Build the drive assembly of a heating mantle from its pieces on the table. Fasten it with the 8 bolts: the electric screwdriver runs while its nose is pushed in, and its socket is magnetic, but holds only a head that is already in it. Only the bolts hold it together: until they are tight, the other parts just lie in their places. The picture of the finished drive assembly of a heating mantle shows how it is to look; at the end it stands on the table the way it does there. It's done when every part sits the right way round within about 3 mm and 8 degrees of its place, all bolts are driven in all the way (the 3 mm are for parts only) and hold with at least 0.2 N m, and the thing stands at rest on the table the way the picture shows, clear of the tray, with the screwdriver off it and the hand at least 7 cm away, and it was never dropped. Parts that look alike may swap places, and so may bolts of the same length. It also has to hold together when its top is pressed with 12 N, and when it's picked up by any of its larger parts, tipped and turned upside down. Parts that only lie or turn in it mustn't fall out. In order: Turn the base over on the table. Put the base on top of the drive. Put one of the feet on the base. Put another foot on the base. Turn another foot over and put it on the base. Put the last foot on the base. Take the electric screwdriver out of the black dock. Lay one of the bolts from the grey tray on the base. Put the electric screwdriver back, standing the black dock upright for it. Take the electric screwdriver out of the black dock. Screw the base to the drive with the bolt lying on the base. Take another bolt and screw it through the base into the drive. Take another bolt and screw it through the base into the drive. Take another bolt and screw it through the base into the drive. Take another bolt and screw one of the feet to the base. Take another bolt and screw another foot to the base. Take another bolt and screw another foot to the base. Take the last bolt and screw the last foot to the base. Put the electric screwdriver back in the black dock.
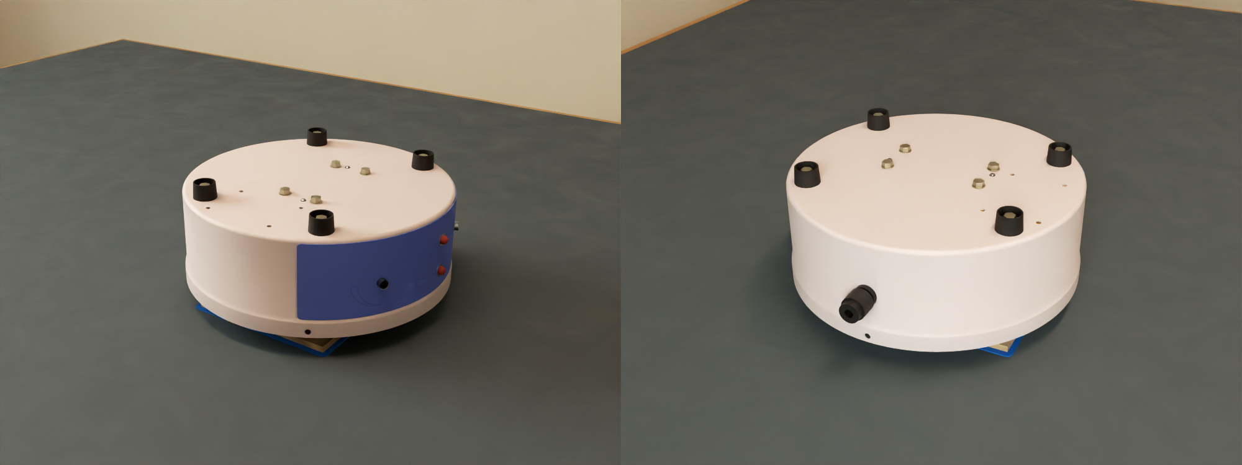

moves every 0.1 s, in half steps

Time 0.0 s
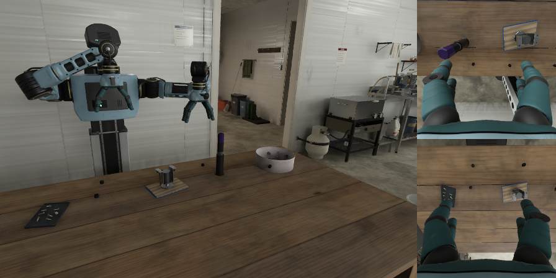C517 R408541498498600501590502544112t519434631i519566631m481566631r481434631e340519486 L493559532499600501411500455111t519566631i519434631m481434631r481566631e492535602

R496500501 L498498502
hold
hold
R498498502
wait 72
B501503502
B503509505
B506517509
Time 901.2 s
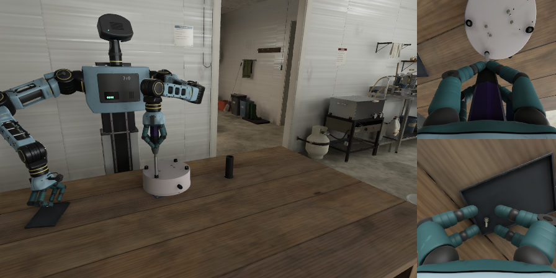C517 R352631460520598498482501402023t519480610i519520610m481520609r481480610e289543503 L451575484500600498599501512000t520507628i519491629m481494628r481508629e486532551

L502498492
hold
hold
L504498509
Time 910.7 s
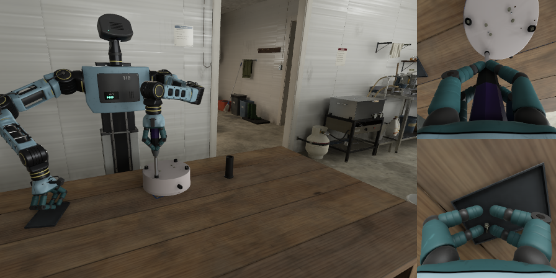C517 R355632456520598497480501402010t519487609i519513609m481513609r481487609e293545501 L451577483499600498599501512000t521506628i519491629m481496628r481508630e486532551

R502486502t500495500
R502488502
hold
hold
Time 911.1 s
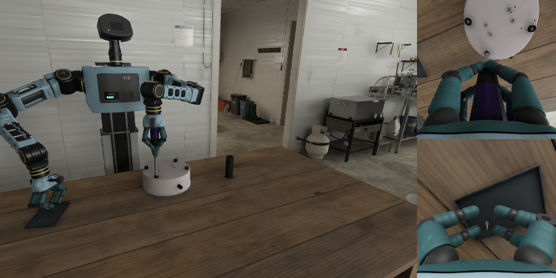C517 R356631456520598497480501402020t519482609i519518609m481518609r481482609e292544501 L451577484499600498599501512000t521506628i519491629m481496628r481508630e486532551

L502506502
hold
hold
hold
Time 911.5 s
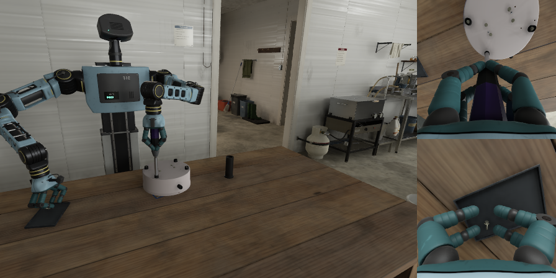C517 R356630456520598497480502402020t519482609i519518609m481518609r481482609e292544501 L451577484499600498599501512000t521506628i519491629m481496628r481508630e485532551

hold
hold
hold
hold
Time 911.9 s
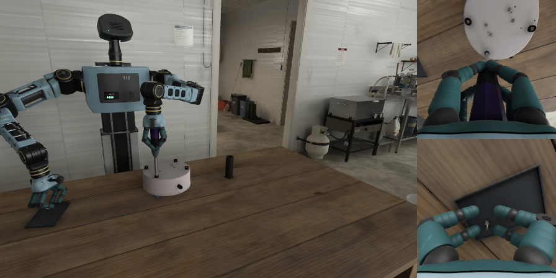C517 R356631456520598497480502402020t519482609i519518609m481518609r481482609e292544501 L451577483499600498599501512000t521506628i519491629m481496628r481508630e485532551

hold
hold
hold
hold
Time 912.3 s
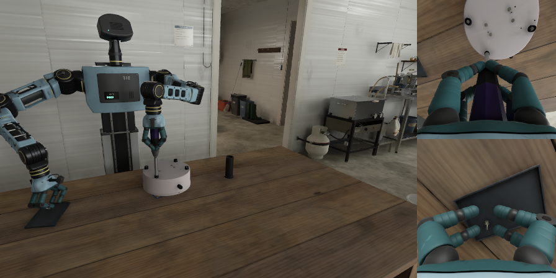C517 R356631456520598497480502402020t519482609i519518609m481518609r481482609e292544501 L451577483499600498599501512000t521506628i519491629m481496628r481508630e485532551

hold
hold
hold
hold
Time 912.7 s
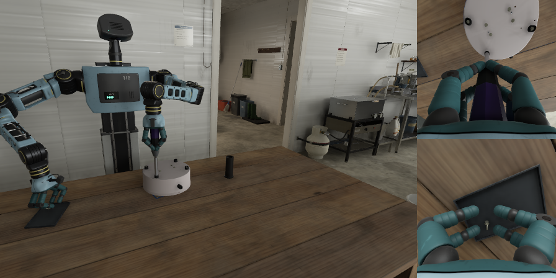C517 R356631456520598497480502402020t519482609i519518609m481518609r481482609e292544501 L451577483499600498599501512000t521506628i519491629m481496628r481508630e485532551

hold
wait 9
R500502502i500499500m500499500r500501500
R495510503t500502499i500497498m500496498r500503498
R493516505500498502500t500504498i500494497m500494497r500506497
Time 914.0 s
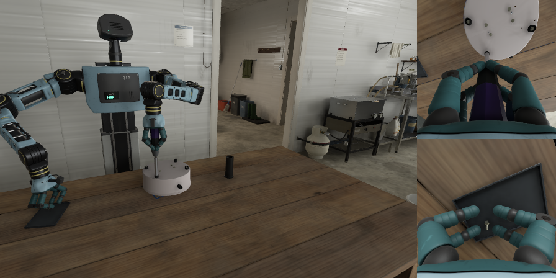C517 R355631456520598497480502402019t519482609i519517609m481517609r481483609e292545501 L451577483499600498599501512000t521506628i519491629m481496628r481508630e485532551

R493518503t500505497i500492495m500492495r500508495
R497516504t500505498i500493496m500493496r500507496
R500510502500498500500t500504499i500494498m500494498r500506498
Rt500503499m500496499
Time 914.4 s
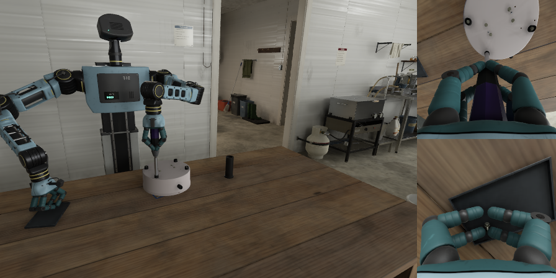C517 R354634456520598498481502402005t519488606i519509605m481509605r481491605e293546501 L451577483499600498599501512000t521506628i519491629m481496628r481508630e485532551

Rt500499503i500504504m500504504r500496504
Rt500502503i500499504m500499504r500501504
Ri500499504m500499504r500501504
Rt500504501i500497502m500497502r500503502
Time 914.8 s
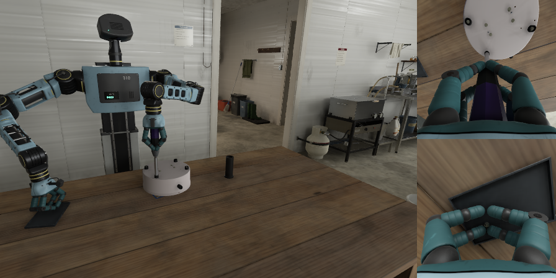C517 R354634456520598498481502402003t519490609i519509608m481509608r481491608e293546501 L451577484499600498599501512000t521506628i519491629m481496628r481508630e485532551

Rt500505500i500496501m500496501r500504501
Rt500505500i500496500r500504501
Rt500500499i500498498m500499499r500501499
Rt500500498i500497497m500498498r500502498
hold
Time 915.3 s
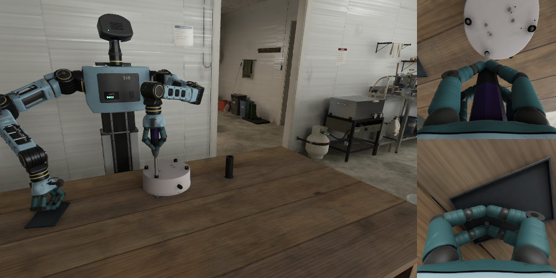C517 R354634456520598498481501402000t519493609i519506609m481506608r481494608e293546501 L451577484499600498599501512000t521506628i519491629m481496628r481508630e485533551

Rr500502498
L501506504
hold
hold
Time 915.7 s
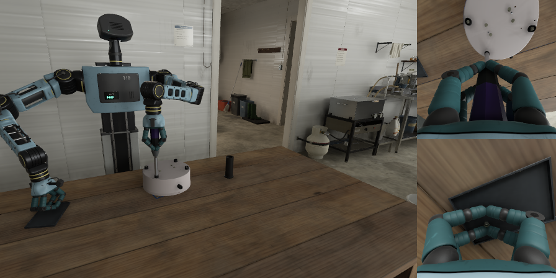C517 R354634456520598498481502402000t519493608i519506608m481506607r481494607e293546501 L451577484499600498599501512000t521506628i519491629m481496628r481508630e486533551

Re498514508
hold
Rm500498499
hold
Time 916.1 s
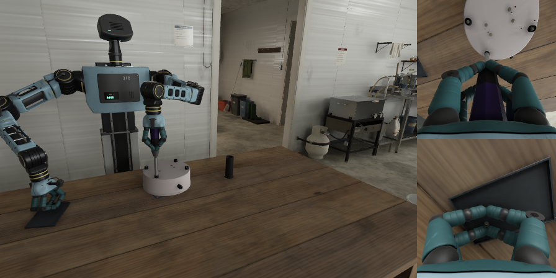C517 R354634456520598498481502402000t519493608i519506608m481506607r481494607e293547502 L451577484499600498599501512000t521506628i519491629m481496628r481508630e486533551

hold
Ri500498498r500502499
Rt500502499i500497498
Rt500502498i500497497m500497498r500503498
Ri500496497m500496498r500504498
Rt500503498m500496497r500504497
Ri500495497m500495497r500505497
Rt500503498i500495496m500495496r500505496
R500492502t500503498i500494496m500494496r500506496
R500484502t500504497i500494495m500493495r500506495
R502476502i500493495r500507495
